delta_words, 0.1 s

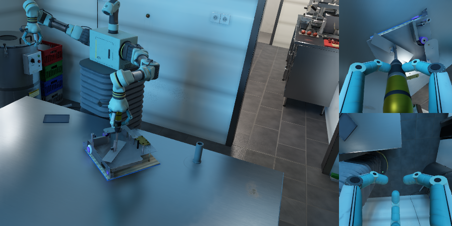R -798 676 2076, 0 100 0, -56 0 83, 36, tips 0 -26 133, 23 13 133, -22 13 133. L -162 803 1384, 0 100 -1, -69 1 72, 28, tips 0 24 132, 17 -9 132, -20 -11 133. Base. Camera 1025, 5 46 89, 99 -11 0

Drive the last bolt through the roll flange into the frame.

R right 0 open 1t500500500i501500500m500500500 L down 15 tipaway 0 close 15t500483490i478510482m524513480 B500500500
